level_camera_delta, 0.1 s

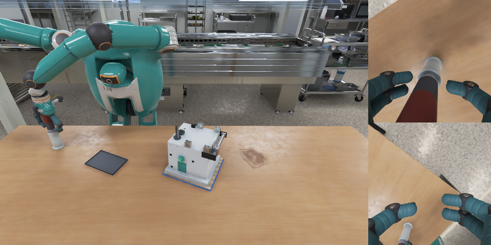R -872 362 669, 0 100 0, -64 0 77, 34, tips 0 -26 130, 12 25 131, -12 25 131. L -578 506 745, -10 99 9, 88 13 -46, 49, tips 0 31 129, 12 -31 130, -12 -38 133. Base. Camera 607, 0 54 84, 100 0 0

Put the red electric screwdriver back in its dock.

R500500500500500500499t500500500i500500500m500500500 L500491500500500500499t500499500i500500500m500501500 B500500500
